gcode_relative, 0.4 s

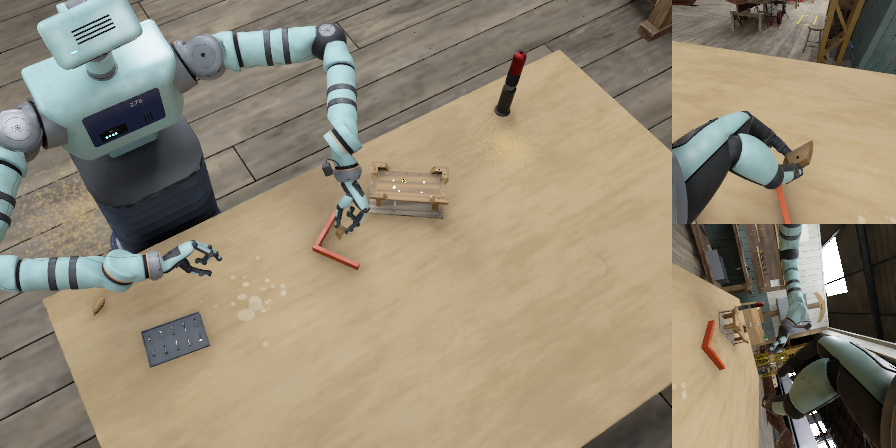R 523 10 195, 49 58 -65, -21 81 55, 17, tips 13 19 104, 13 60 106, 6 37 62. L 594 317 194, 18 -66 -73, -80 -53 28, 5, tips 13 -27 104, 13 -51 106, 6 -38 53. Base. Camera 1246 -109 1492, -44 27 -86, 53 85 0

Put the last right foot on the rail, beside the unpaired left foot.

T1 G91 G1 X-25.7 Y-40.4 Z-7.7 A-8.8 B-0.4 C14.0 S17.1
T2 G91 G1 X-1.2 Y93.3 Z-5.8 A5.0 B-0.4 C3.8 S0.0
